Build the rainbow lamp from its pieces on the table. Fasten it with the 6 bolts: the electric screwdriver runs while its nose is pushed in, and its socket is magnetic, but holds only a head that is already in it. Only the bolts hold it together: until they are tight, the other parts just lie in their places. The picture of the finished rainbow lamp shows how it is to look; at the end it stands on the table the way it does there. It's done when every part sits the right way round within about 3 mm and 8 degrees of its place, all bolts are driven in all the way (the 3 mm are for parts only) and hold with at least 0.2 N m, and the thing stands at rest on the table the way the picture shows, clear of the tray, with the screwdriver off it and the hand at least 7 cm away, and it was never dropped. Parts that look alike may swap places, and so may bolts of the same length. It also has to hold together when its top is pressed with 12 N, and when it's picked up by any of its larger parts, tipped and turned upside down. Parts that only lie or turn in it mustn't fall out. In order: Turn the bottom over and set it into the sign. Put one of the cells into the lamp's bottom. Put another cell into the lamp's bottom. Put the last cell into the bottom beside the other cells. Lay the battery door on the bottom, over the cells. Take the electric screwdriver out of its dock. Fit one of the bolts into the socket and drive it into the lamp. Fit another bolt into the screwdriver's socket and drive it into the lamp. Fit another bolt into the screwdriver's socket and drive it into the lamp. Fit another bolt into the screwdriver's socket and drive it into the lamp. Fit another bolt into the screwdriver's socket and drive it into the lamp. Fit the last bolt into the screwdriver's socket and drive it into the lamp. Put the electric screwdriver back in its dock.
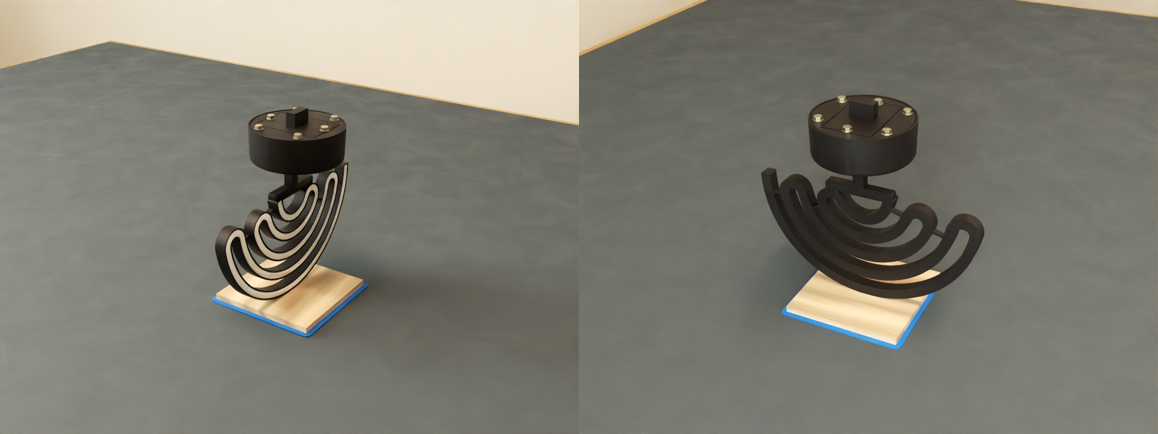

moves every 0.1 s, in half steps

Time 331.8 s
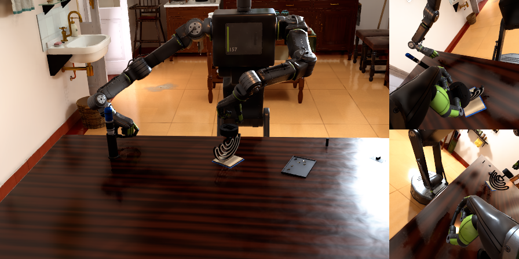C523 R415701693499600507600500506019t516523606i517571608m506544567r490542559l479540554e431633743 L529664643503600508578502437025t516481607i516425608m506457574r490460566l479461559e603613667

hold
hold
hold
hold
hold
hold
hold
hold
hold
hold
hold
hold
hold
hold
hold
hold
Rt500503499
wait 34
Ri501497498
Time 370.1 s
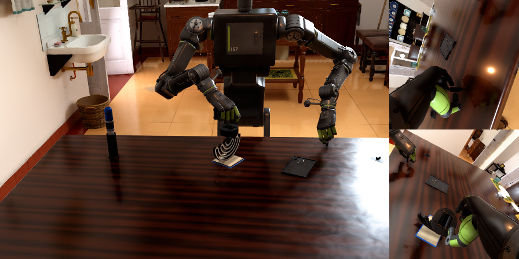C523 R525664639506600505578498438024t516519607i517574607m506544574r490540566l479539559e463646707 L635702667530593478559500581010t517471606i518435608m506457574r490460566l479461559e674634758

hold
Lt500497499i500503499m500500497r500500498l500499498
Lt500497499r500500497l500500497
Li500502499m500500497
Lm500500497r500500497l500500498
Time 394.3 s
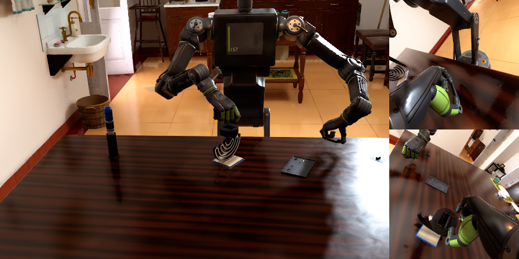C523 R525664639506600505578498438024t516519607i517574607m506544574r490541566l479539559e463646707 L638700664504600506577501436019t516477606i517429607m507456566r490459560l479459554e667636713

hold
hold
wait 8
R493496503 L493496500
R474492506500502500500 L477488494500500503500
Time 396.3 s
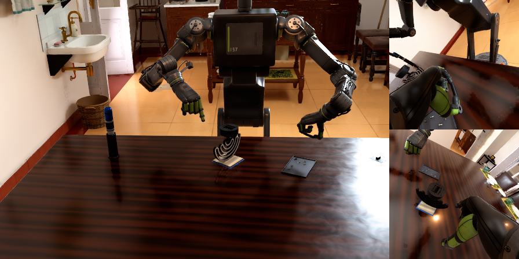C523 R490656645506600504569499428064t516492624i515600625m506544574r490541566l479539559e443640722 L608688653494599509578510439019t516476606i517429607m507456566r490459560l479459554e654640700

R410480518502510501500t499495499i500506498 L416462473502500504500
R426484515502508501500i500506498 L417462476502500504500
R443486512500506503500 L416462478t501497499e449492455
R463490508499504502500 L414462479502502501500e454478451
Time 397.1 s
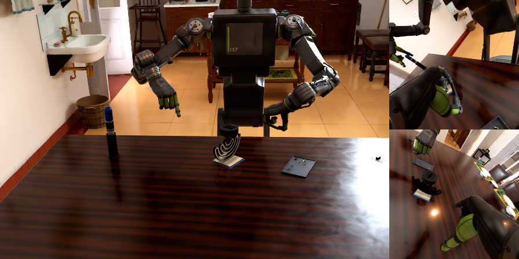C523 R469652649505600504564500423071t515487623i515603624m506544574r490541566l479539559e435635730 L569672643493599512577513438019t517476606i517429607m507456566r490459560l479459554e629636680

L412464490498502496500
L410466493496502495500
L410470496496504492500e432458468
L410474500494504491500e438444467
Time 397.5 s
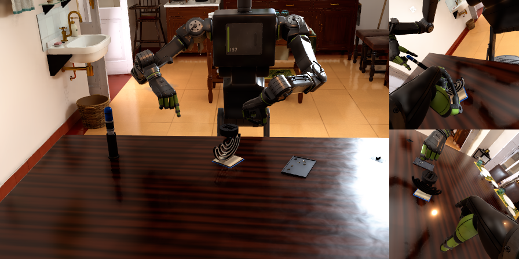C523 R469652649505600504564500423071t515487623i515603624m506544574r490541566l479539559e435635730 L549665641499599511576508436019t517476606i517429607m507456566r490459560l479459554e613629673

L416478502491500492500e437448475
L426488505491500492500
L438496505493500493500
L455504505495500494500
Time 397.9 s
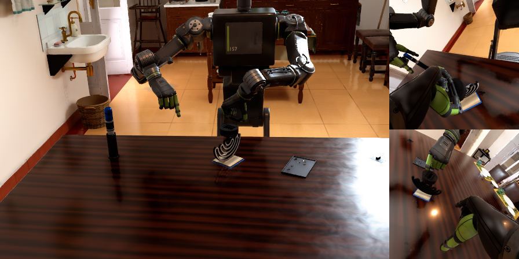C523 R469652649505600504564500423071t515487623i515603624m506544574r490541566l479539559e435634731 L532663641506600506576499435019t517476606i517429607m507456566r490459560l479459554e600621670

L469506505495500497500
L485506504497500498500
L496504502
L500502503
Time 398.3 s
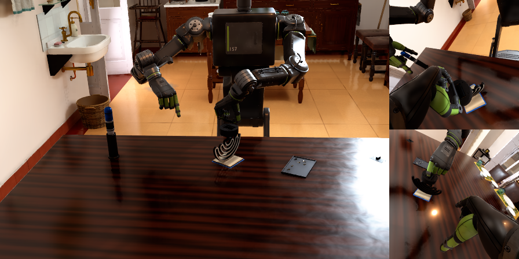C523 R469652649505600504564500423071t515487623i515603624m506544574r490541566l479539559e435634730 L527664641509600504576496435019t517476606i517429607m507456566r490459560l479459554e595620670

hold
hold
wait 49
Lt499497499
hold
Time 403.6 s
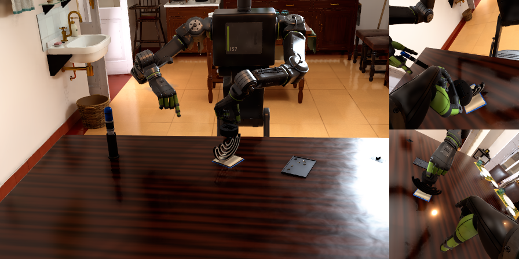C523 R469652649505600504564500423071t515487623i515603624m506544574r490541566l479539559e435634730 L527665641508600504576496435019t516476606i517429607m507456566r490459560l479459554e595621670

hold
Lt500497499
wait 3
Lt501497499
hold
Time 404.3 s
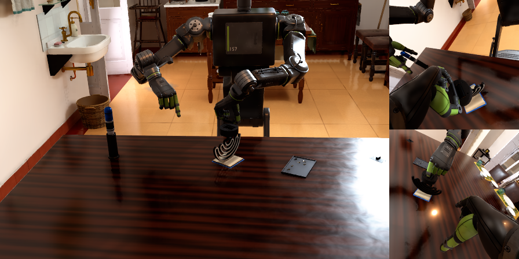C523 R469652649505600504564500423071t515487623i515603624m506544574r490541566l479539559e435634730 L527665641508600504576496435019t516476606i517429607m507456566r490459560l479459554e595621670

hold
hold
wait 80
L503502502500500503500
L503508502505502506500
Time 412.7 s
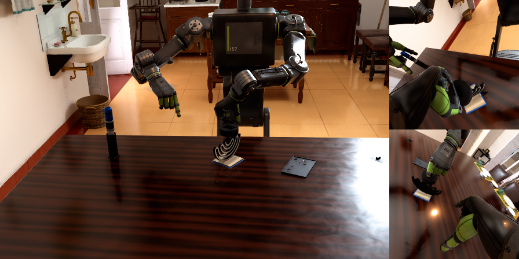C523 R469652649505600504564500423071t515487623i515603624m506544574r490541566l479539559e435634730 L527665641508600504576497435019t516476606i517429607m507456566r490459560l479459554e595621671

L503512502507502507500
L500514503504500505500
L502512501502500504500
L502508501
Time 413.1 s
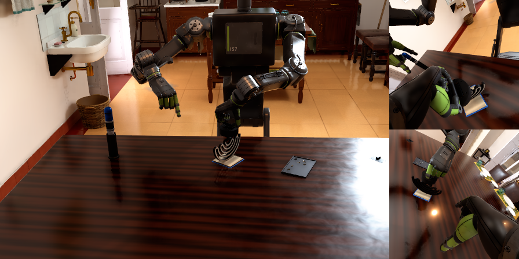C523 R469652649505600504564500423071t515487623i515603624m506544574r490541566l479539559e435634730 L527668641504600507575502434019t516476606i517429607m507456566r490459560l479459554e594622671

L503504502500500500500
L503502502
L503500502t500499500i500501500
Lt500501500i500499500
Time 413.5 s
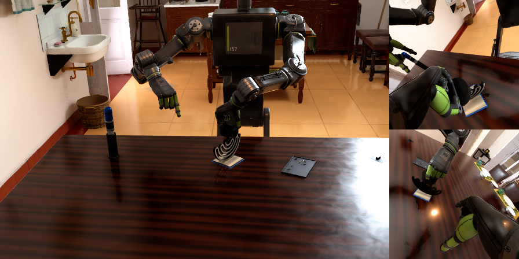C523 R469652649505600504564500423071t515487623i515603624m506544574r490541566l479539559e435634730 L527669641504600508575502434019t516477606i517428607m507456566r490459560l479459554e594623671

Lt500503500i500498500
Li500497500
hold
Lt500502500i500499500m500500503r500500502l500500502
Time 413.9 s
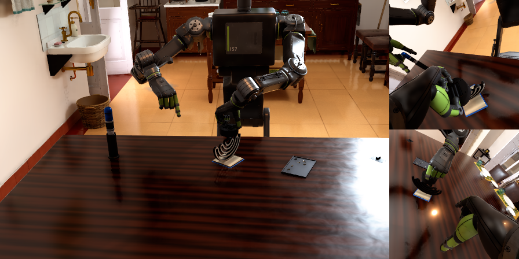C523 R469652649505600504564500423071t515487623i515603624m506544574r490541566l479539559e435634730 L527669641504600508575502434024t516479606i517426607m507456566r490459560l479459554e594623671

Lm500501505r500502503l500501504
Lm500500505r500502503
Lm500500505r500501503l500501503
hold
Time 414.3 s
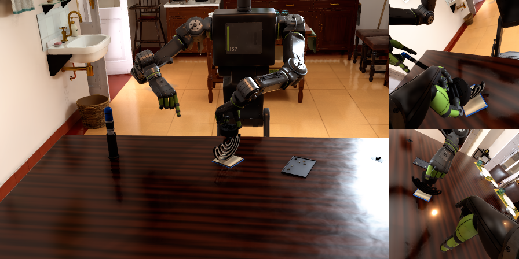C523 R469652649505600504564500423071t515487623i515603624m506544574r490541566l479539559e435634730 L527669641504600508575502434025t516481606i517426607m507456573r490460563l479461558e594623671

L503496502r500500502
L503492502r500500502l500500501
L502482501
L502474501
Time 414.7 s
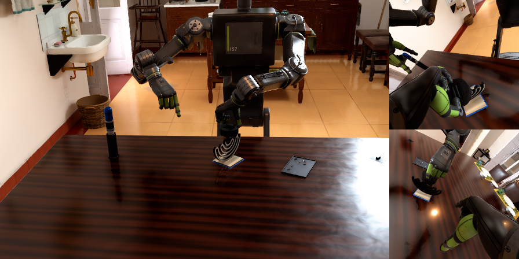C523 R469652649505600504564500423071t515487623i515603624m506544574r490541566l479539559e435634730 L527667641504600508575502434025t516481606i517426607m507456574r490460566l478461559e594622671

L502474504
L502480504
L503486502
hold
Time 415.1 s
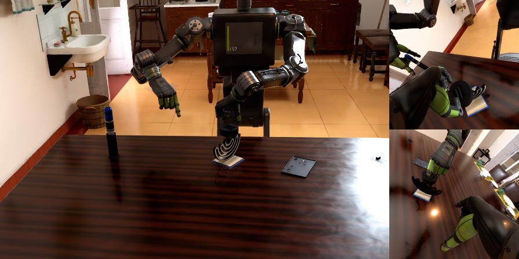C523 R469652649505600504564500423071t515487623i515603624m506544574r490541566l479539559e435634730 L527663641504600507575502434025t516481606i517426607m507456574r490460566l478461559e595621671

hold
hold
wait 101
L512496494500494500500
L528494478500482500500
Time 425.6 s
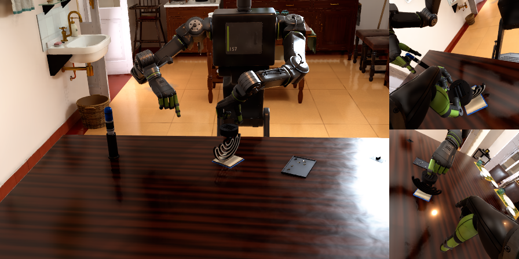C523 R469652649505600504564500423071t515487623i515603624m506544574r490541566l479539559e435634730 L529663640504600508578502437025t516481606i517426607m507456574r490460566l478461559e595621670

L547492464500472500500
L561492457500466500500i500501500e561502493
L572492455500460500500t501491501i500508501
L580492456500454500500t501493499i501507498m500500499r500499499l500500499
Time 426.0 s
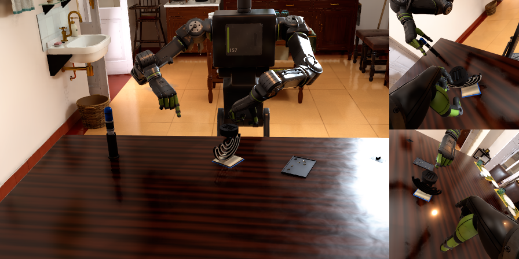C523 R470652649505600505564500423071t515487623i515603624m506544574r490541566l479539559e435635730 L542662630502600509592502462019t517477607i517430608m507456574r490460566l478461559e608622669

L587492456500452500500t501485495i502514494m500500497r500500498l500500498
L589496460500452500500t502477490i504521488r500500497l501500497
L591496464500452500500t502484494i503514494m500500497r500500497l501499497
L595498469500452500500t502485495i501512496m500500497r500500497
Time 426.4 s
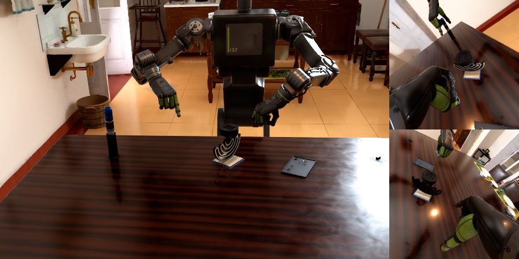C523 R469652649505600504564500423071t515487623i515603624m506544574r490541566l479539559e435635730 L562661621498600509600502498000t518459600i522446600m507456570r491460562l479460556e626624673

L596498474500452500500t502491498i499507500m500500497r500500497l500500498
L597502480498452499500t499511506i497491507m500500504r499499504l500502503e576500534
L596504484500454500500t500512505r499499504
L600504486500452500500i498490504l500501503
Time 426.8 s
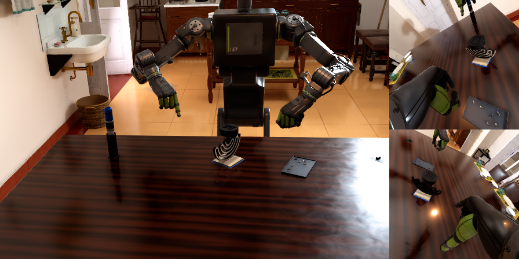C523 R470652649505600504564500423071t515487623i515603624m506544574r490541566l479539559e435634730 L583662616496600508594502534004t518467606i518439607m507456573r490459565l479462558e644625681

L597508490500452500500t500505501r500500502l500500501
L598510493500452500500l500499501
L597512497501452498500
L596514499501454498500
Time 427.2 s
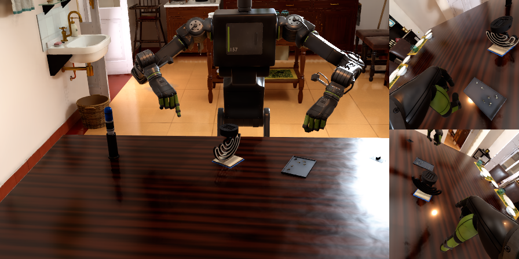C523 R470652649505600504564500423071t515487623i515603624m506544574r490541566l479539559e435635730 L605665614493600506575501566008t518469606i518436607m507456574r490460566l479461559e658625692

L595514503498454499500
L595516507498452499500
L595518510500452500500e546482549
L594522512500454500500
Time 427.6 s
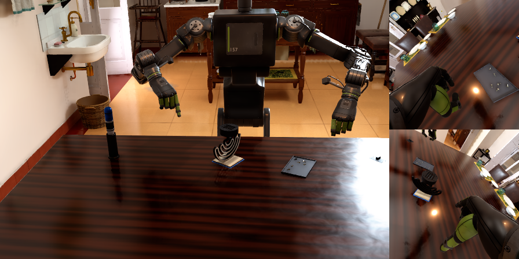C523 R470652649505600504564500423071t515487623i515603624m506544574r490541566l479539559e435635730 L626669615492600503546501589008t518469606i518436607m507456574r490460566l478461559e669623703

L593526516501452498500
L591528520501452498500
L590530521500452500500
L587534526500452500500
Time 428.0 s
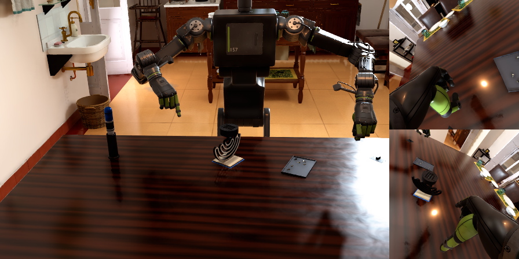C523 R470652649505600504564500423071t515487623i515603624m506544574r490541566l479539559e435635730 L647676619491600500511500599008t518469606i518436607m507456574r490460566l478461559e676619714

L583538531500452497500
L581542534500452497500
L577546536500452500500
L573548539500452500500
